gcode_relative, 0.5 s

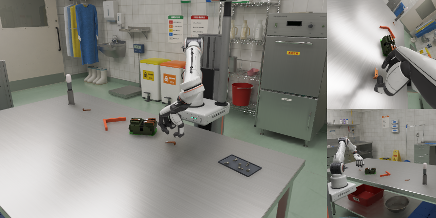R 590 259 45, -11 5 -99, -8 -100 -4, 18, tips 24 39 155, 24 95 157, 9 62 105, -14 57 94, -30 55 85. Base. Camera 1531 1021 598, -71 -62 -33, -65 76 -1

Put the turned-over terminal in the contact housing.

G91 G1 X-1.0 Y1.9 Z-4.2 A4.7 B0.8 C-28.7 S18.2
